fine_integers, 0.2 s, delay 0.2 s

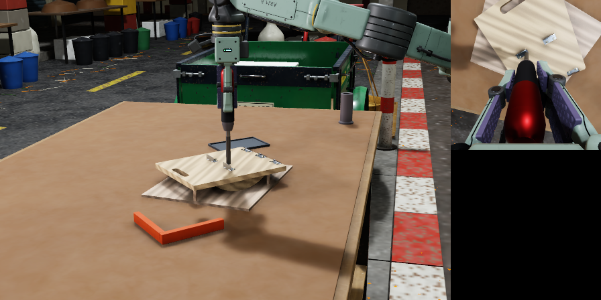R 761 192 196, 0 1 -100, 31 -95 -1, 29. Base. Camera 386 1511 483, 27 -92 -28, -96 -27 -2
76091,19206,19587,-30930,-4876,-91,2922,0,0,0

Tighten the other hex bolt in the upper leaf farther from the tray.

76003,19175,19444,-30933,-4871,-90,1499,2,-3,-1
